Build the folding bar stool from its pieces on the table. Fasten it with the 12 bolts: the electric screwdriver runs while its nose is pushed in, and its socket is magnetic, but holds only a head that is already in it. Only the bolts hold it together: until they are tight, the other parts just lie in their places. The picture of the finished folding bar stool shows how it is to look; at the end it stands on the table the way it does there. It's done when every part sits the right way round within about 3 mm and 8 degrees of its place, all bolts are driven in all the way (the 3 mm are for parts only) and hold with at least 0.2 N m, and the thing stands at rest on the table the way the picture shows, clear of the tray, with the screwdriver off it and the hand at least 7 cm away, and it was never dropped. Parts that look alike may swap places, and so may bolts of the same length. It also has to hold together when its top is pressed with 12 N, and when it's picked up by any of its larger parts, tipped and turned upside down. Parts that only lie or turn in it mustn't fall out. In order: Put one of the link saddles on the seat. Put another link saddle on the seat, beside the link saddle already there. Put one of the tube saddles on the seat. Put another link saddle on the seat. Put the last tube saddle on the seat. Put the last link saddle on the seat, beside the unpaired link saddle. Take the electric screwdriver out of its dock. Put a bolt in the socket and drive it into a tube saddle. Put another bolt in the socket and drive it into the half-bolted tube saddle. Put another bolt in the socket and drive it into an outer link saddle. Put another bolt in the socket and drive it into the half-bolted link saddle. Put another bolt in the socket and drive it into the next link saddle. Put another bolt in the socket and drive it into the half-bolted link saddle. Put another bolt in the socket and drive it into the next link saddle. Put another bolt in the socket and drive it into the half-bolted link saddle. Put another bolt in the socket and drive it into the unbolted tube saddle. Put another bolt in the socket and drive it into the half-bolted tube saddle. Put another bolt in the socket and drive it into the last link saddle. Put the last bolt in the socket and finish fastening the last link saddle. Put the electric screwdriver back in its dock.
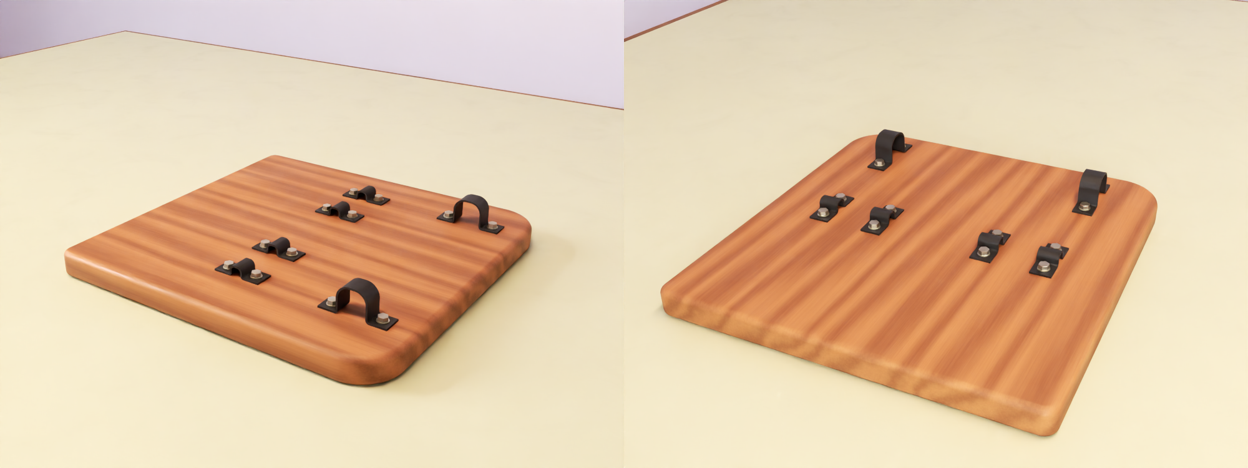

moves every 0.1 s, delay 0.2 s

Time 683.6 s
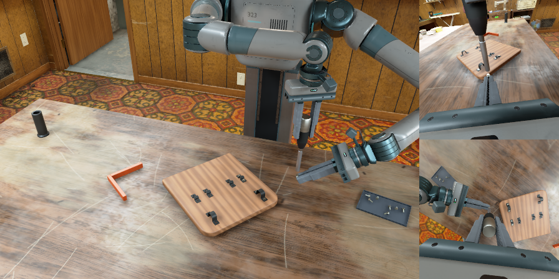C535 R563658479500600500401500487032e488594522 L564700479414551507508499600003e686645526

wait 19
R499500501
R500505501
R500509500
R500510501
R500508501
hold
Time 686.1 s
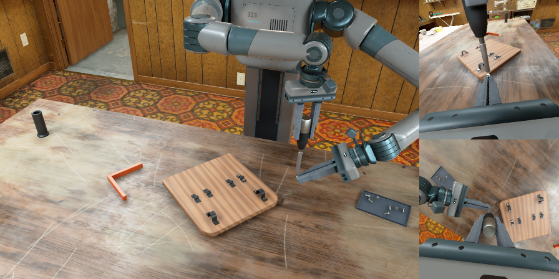C535 R563660479500600500401500487032e489595522 L564700479414551507508499600003e686645526

R500502501
hold
R499500501
R499500501
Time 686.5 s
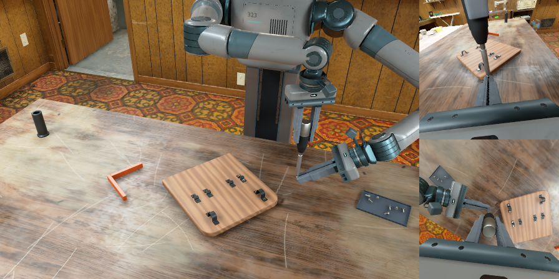C535 R563662479500600500401500487032e489596522 L564700479414551507508499600003e686645526

hold
R499500502
R499500502500499500500
R500500502500496500500
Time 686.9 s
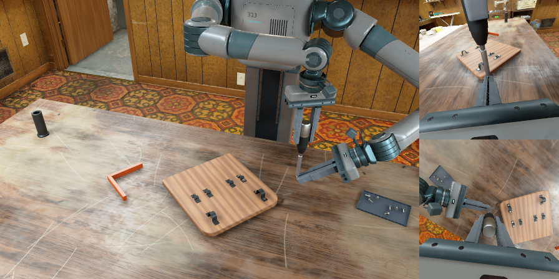C535 R563663479500600500401500487032e489596521 L564700479414551507508499600003e686645526

R500499501500494500500 L500497501500500501500
R500499501500492500500
R500499501500492500500
R500499502500494500500
L499499501
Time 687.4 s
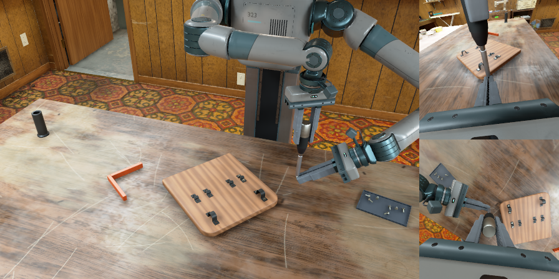C535 R563663479500600500402500482032e489597521 L564700479414551508508499600003e686645526

hold
hold
hold
hold
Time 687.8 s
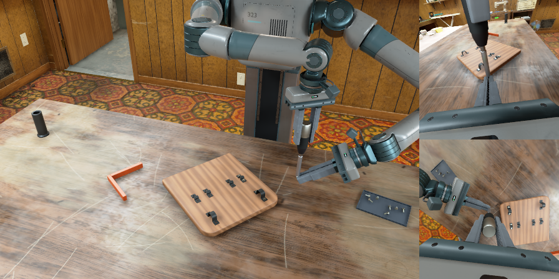C535 R563663479500600500403500477032e489597521 L564700479414551508508499600003e686645526

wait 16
R499498501
hold
hold
hold
hold
hold
hold
hold
hold
hold
hold
hold
hold
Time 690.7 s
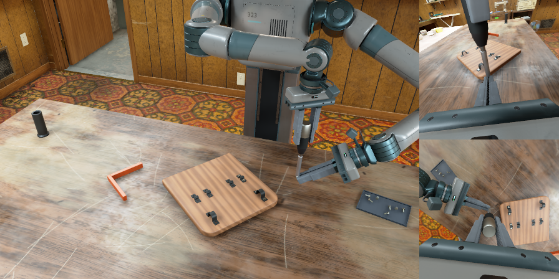C535 R563663479500600500403500477032e489597521 L564700479414551508508499600003e686645526

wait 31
L499499501500500500514
L499499501500500500506
hold
hold
hold
R497490503
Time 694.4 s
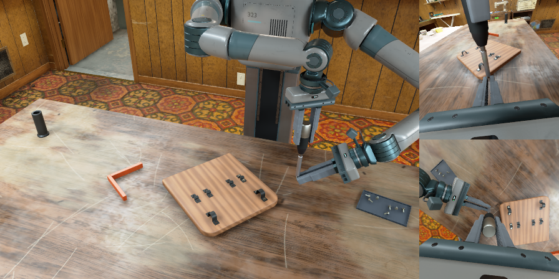C535 R563663479500600500403500477032e489597521 L564700479414550508508499600007e686645526

R493480504
R478478506
R459483508 L500499502
R441494510 L505499502
R431503510 L512499501e506493503
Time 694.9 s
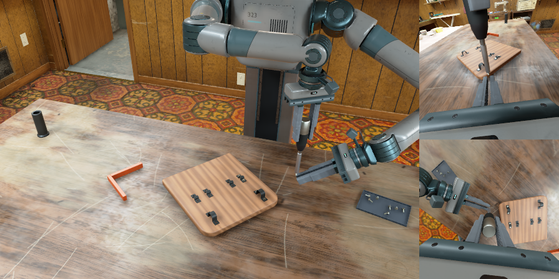C535 R562659479500600500403500477032e487594522 L564700479414550508508499600007e686645526

R427510511 L524499499499501497500
R426514512 L536499497499504493500
R427516513 L547501496498508486500
R430515513 L554503496497513478500
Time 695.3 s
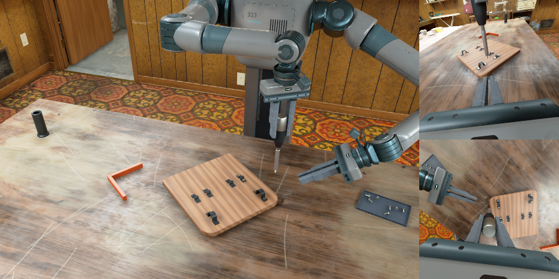C535 R543659482500600499403500477032e469595525 L566700479414551508508499600007e688644527

R438516511 L558504494495517472500
R450517508 L560504492493520468500
R465518506 L561504490491521465500
R479516504 L561505490489521465500
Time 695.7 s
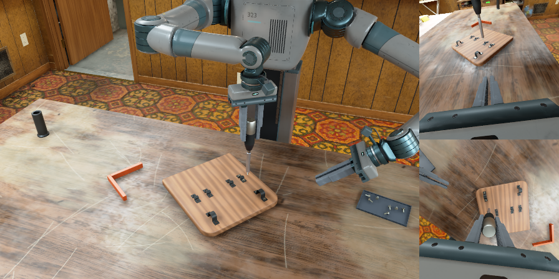C535 R522664485500600500403500477032e450598531 L581701477425565514519500598007e691636526

R489511503 L559505490487521465500
L558506490485521466500
L555507490483521467500
L553509491481521468500
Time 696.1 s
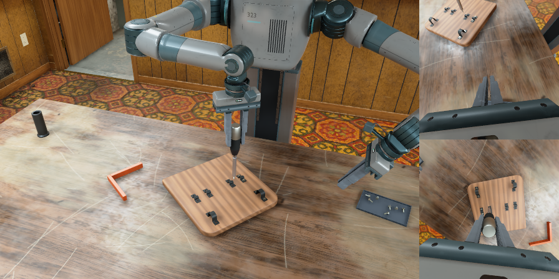C535 R513670486500600500403500477032e443601535 L599703474456588519540500592007e689631521

L546511492479522469500
L539514493478522470500
L530515494478521473500
L521515496478519476500
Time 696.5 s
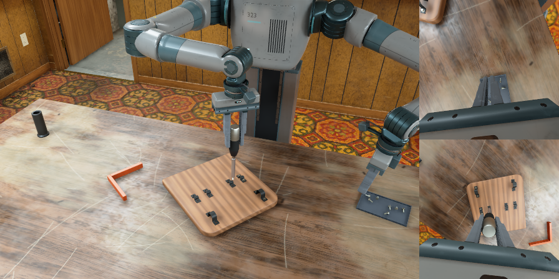C535 R513670487500600500403500477032e443602535 L615706471490599507559500581007e688628520

L514512498482515482500
L508509499486511487500
L504505500
hold
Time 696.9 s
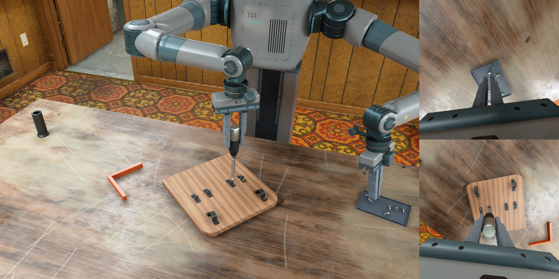C535 R513670487500600500403500477032e443602535 L624711469515598485574499567007e688630520

hold
hold
hold
hold
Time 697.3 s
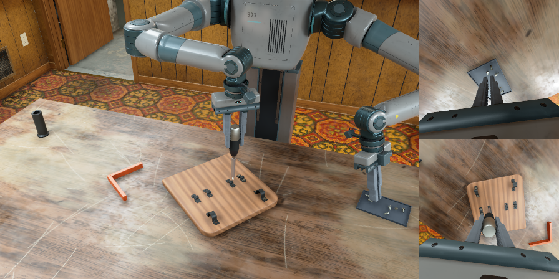C535 R513670487500600500403500477032e443602535 L625712469520595477578499563007e687632520

hold
hold
hold
hold
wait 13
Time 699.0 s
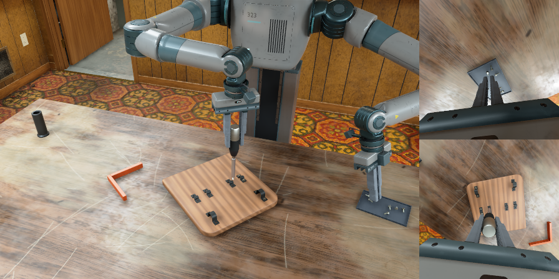C535 R513670487500600500403500477032e443602535 L625712469520595477578499563007e687632520

hold
hold
hold
hold
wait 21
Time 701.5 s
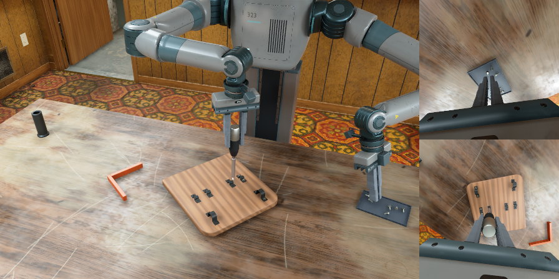C535 R513670487500600500403500477032e443602535 L625712469520595477578499563007e687632520

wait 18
R500502501
R500508500
R500512500
R500513500
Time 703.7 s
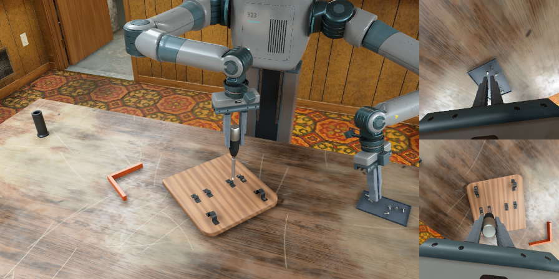C535 R513670487500600500403500477032e443602535 L625712469520595477578499563007e687632520

R500511500
R500508501
R500505501
hold
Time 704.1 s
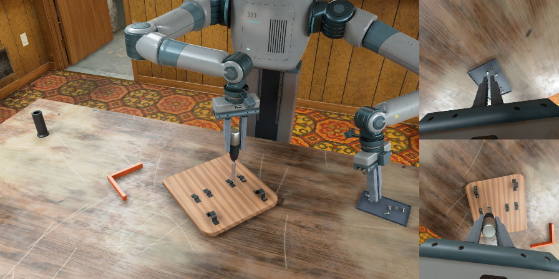C535 R513675486500600500403500477032e443604535 L625712469520595477578499563007e687632520

R499501502
hold
hold
R499500502
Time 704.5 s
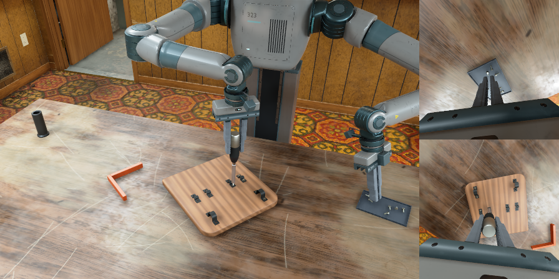C535 R513676486500600500403500477032e443605535 L625712469520595477578499563007e687632520

hold
R499500501
hold
hold
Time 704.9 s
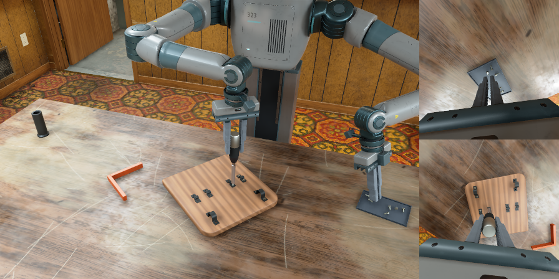C535 R513677486500600500403500477032e443606535 L625712469520595477578499563007e687632520

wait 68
L500500501
L500504501e498499497
Re501498499 L500507501
R499500502 L499509500
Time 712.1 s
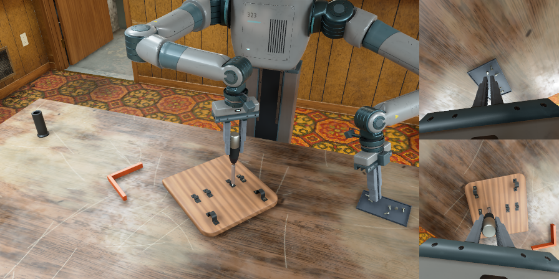C535 R513677486500600500403500477032e443606535 L625712469520595477578499563007e687632520

R499501502 L499508500
L499507501
L499504501
R500500501
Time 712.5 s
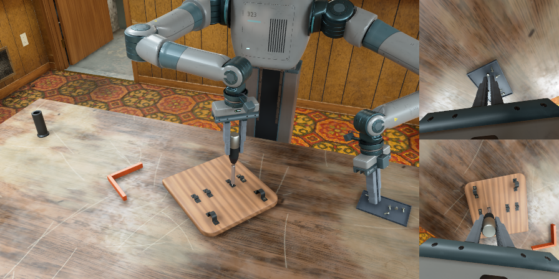C535 R513677486500600500403500477032e443605535 L625715469520595477578499563007e687631519

hold
R500500501
hold
L500500501
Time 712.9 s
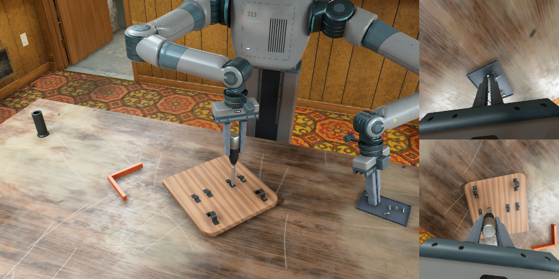C535 R513678486500600500403500477032e443606535 L625716469520595477578499563007e686632519

R500499501
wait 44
R499500501
R499502502 L500499501500500500493
R499503502
R499505501
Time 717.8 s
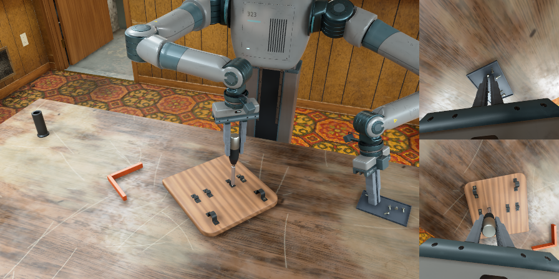C535 R513678486499600500403500477032e443606535 L625716469520595477578499563007e687632519

R499505501
R499505501
hold
R499504501
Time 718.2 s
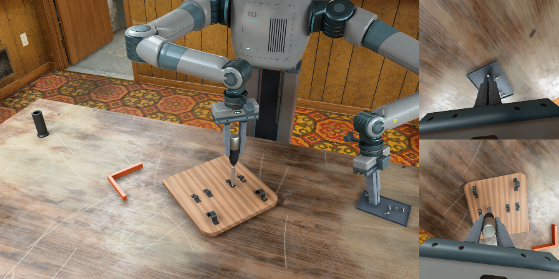C535 R513679486500600500403500477032e443606535 L625716469519595477578499563003e687632519

R499505501
hold
R500505501
R500505501
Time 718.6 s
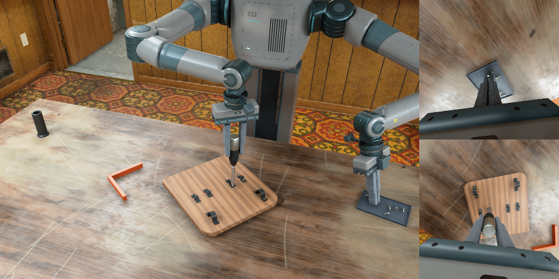C535 R513679486500600500403500477032e443606535 L625716469519595477578499563003e687632519

hold
R500505501
hold
hold
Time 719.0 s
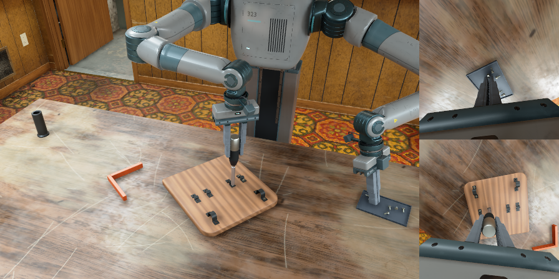C535 R513679486500600500403500477032e443607535 L625716469519595477578499563003e687632519

hold
hold
hold
hold
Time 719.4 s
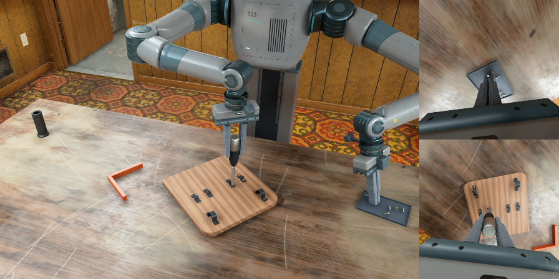C535 R513680486499600500403499477032e443607534 L625716469520595477578499563003e687632519

hold
hold
hold
hold
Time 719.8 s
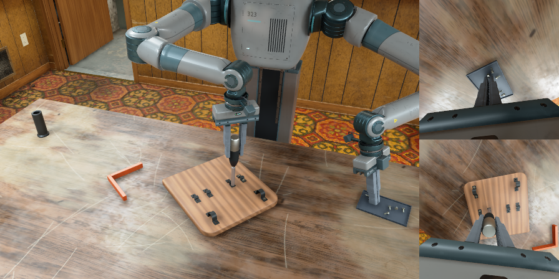C535 R513680486499600500403499477032e444607534 L625716469519595477578499563003e687632519

hold
hold
hold
hold
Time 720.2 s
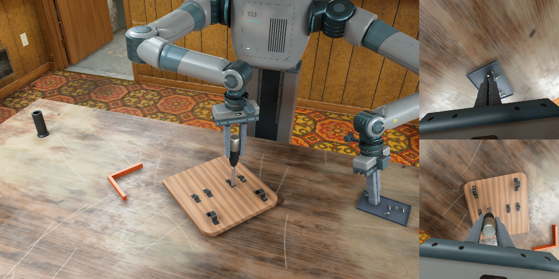C535 R513680486499600500403499477032e444607534 L625716469519595477578499563003e687632519

hold
hold
hold
hold
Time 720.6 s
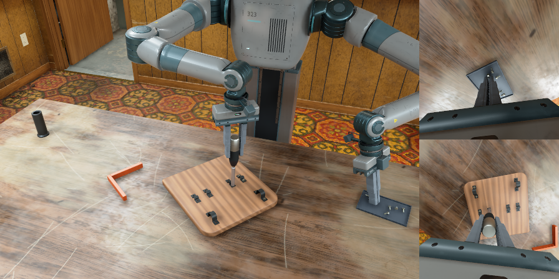C535 R513680486499600500403499477032e443607534 L625716469519595477578499563003e687632519

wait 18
R499501501 L499494501
R499498501 L499486501
R499491502 L496474502502499501500
R499484502 L491464503505496503500
R499476502 L480462505510492508500
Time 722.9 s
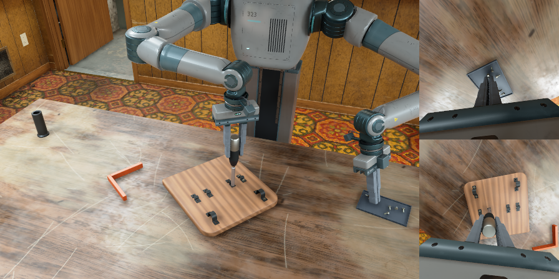C535 R513680486500600500403500477032e443607535 L625714469519595477578499563003e687631519

R499467501 L467466507515487514500
R499468501 L454476510520483520500
R499474501 L445485511522481524500
R499482501 L440490511522479527500
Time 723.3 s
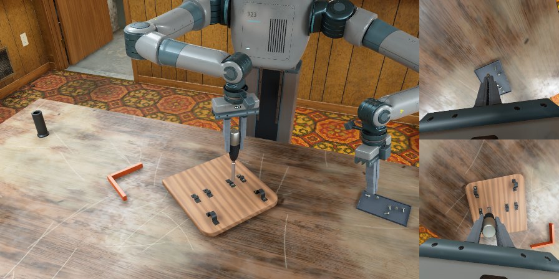C535 R513673486500600500403500477032e443604535 L619704470513598488572499569003e686628518

L438492511521479529500
R499494502 L437493511519478530500
L437493512517478531500
L437493511515478532500
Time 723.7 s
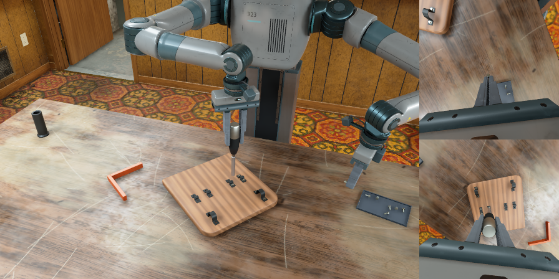C535 R513668486500600500403500477032e443600535 L601701473486598511556499583003e682631514

L437495511514478534500e505519512
R500498501 L440497509512478535500
L445498508510478535500
L454499506508479534500
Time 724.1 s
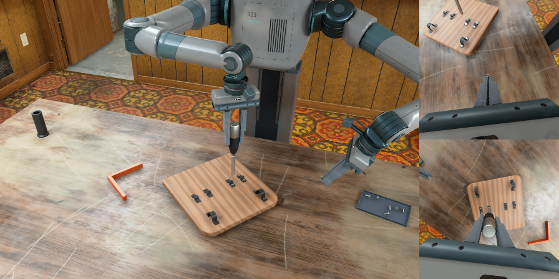C535 R513668486500600500403500477032e443600535 L582700477452585520537499593003e681636515

L462500505506480532500
L472500503503483526500
L480500502502488518500
L488500501500492511500
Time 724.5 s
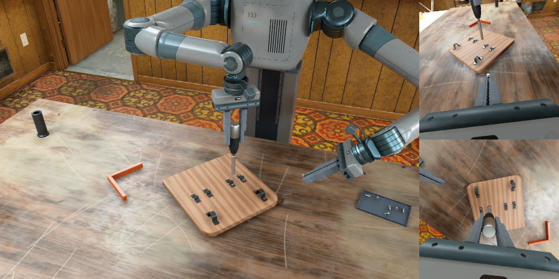C535 R513668486500600500403500477032e443600535 L568700479423562514517498599003e685642522

hold
L496500502
hold
L499499502500500500500
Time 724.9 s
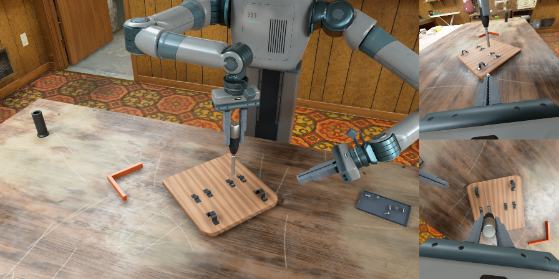C535 R513668486500600500403500477032e443600535 L564700479414551507508499600003e686647527

hold
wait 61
R505496501500501500500
R515492499500502500500
R530487497500505500500
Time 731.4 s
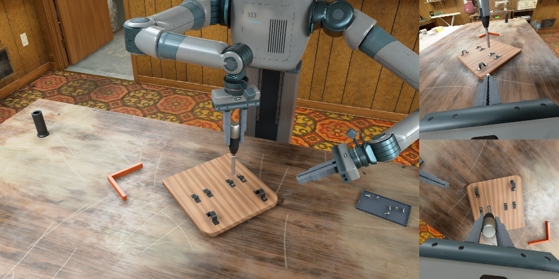C535 R513668486500600500403500477032e443600535 L564700479414551507508499600003e686647527

R545483495500508500500
R555480494500510500500
R561477494499512500500
R564476493499513500500
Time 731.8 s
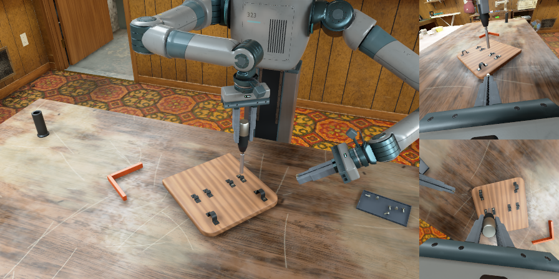C535 R522665485500600501402500483032e449599532 L564700479414551507508499600003e686647527

R567477492499513500500
R566481492499513500500
R564485492499513500500
R556492494499512499500
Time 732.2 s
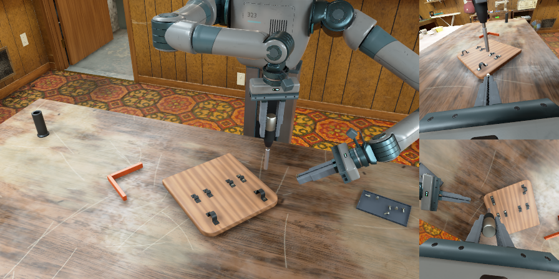C535 R541658482499600501400499496032e466594526 L564700479414551507508499600003e686647527

R547499496499511499500
R535505498499508499500
R523508498
R513507499
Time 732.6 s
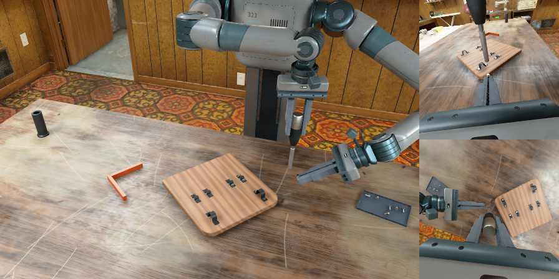C535 R558656479499600500400499508032e483592522 L564700479414551507508499600003e686647527

R506504500500501500500
hold
hold
hold
